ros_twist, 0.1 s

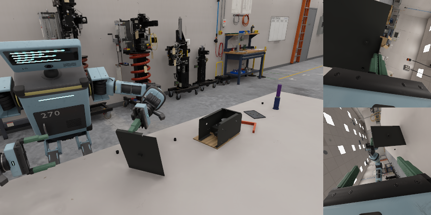R 575 -56 228, 1 100 0, -1 0 -100, 110. L 627 257 251, 61 -74 -30, 19 -23 95, 1. Base. Camera 1345 35 624, -84 42 -35, 46 88 -4

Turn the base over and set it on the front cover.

right_twist: {linear: {x: 0.000, y: 0.000, z: 0.000}, angular: {x: 0.00, y: 0.00, z: 0.00}}
right_gripper: {position: 0.110}
left_twist: {linear: {x: -0.014, y: -0.029, z: 0.062}, angular: {x: -0.33, y: -0.27, z: -0.12}}
left_gripper: {position: 0.000}
cmd_vel: {linear: {x: 0.000, y: 0.000}, angular: {z: 0.00}}
